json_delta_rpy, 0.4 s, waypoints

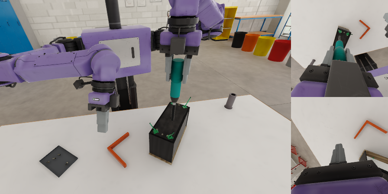R 496 -146 1018, 29 -23 -93, -85 38 -36, 0. L 517 96 1161, 1 0 -100, -65 -76 0, 37. Base. Camera 824 -102 1334, -79 25 -56, 33 94 -4

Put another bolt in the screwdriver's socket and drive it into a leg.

{"right": {"position": {"x": -18.6, "y": -69.5, "z": -28.0}, "rotation": {"roll": 9.0, "pitch": 1.6, "yaw": -31.4}}, "left": {"position": {"x": -0.5, "y": -0.1, "z": 1.1}, "grip": 0.00}}
